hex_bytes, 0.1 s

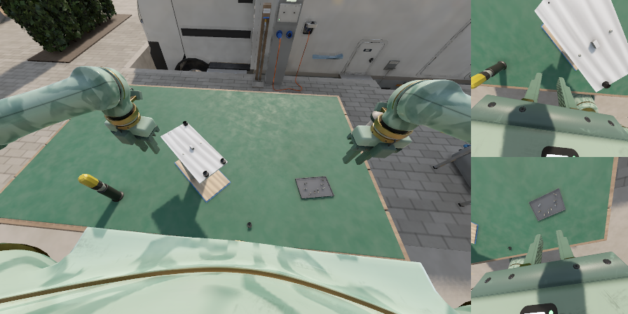R 358 404 255, 0 100 0, 100 0 -9, 28. L -270 399 294, 0 100 1, 98 0 -22, 31. Base. Head 5 57. Camera 677, 0 84 55, 100 0 0

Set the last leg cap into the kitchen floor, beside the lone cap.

800800800800800800BF47CE91F7F27FE8038FFB85800800800800800
